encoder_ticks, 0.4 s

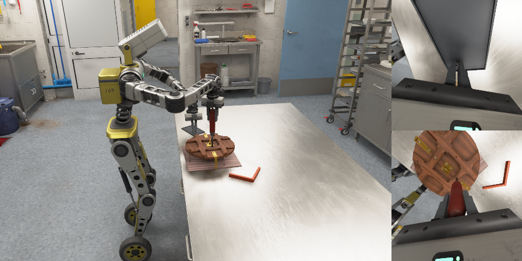R joints 85 47 -80 97 87 -96 -11, 470 -220 263, 0 0 -100, 87 -50 0, 31. L joints 55 46 -89 94 -103 52 140, 412 156 19, 3 -34 -94, 100 9 0, 6. Torso joints 464. Base. Camera 214 -1779 926, 10 90 -42, 99 -11 -1
3010,2579,1139,3147,3037,952,1926,31,2675,2577,1034,3113,875,2638,3642,6,464,0,0,2048

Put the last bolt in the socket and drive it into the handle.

3011,2579,1140,3147,3038,951,1926,0,2674,2578,1036,3104,882,2637,3629,21,464,0,0,2048
